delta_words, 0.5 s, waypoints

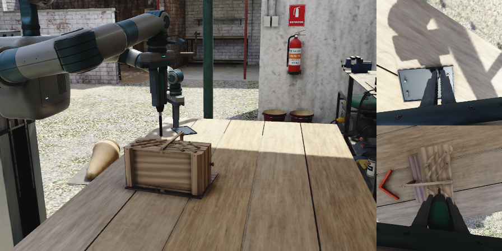R -101 262 1267, 0 100 0, -55 0 -83, 32. L -75 542 1985, -1 100 1, -42 -1 91, 7. Base. Camera 1329, 0 26 96, 100 2 0

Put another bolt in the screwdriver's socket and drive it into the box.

R left 4 down 6 away 3 close 10 L down 9 cw 2 open 1 B500500500
